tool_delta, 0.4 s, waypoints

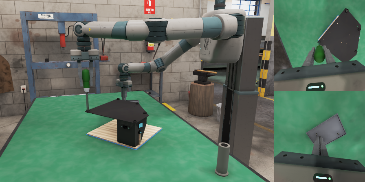R -99 471 1604, 0 100 0, 79 0 -62, 2. L -250 217 1047, 0 100 0, 96 0 28, 36. Base. Camera 486, 0 24 97, 100 0 0

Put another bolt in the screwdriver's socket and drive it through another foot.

R496505465496500503498 L504506476500500500490 B500500500
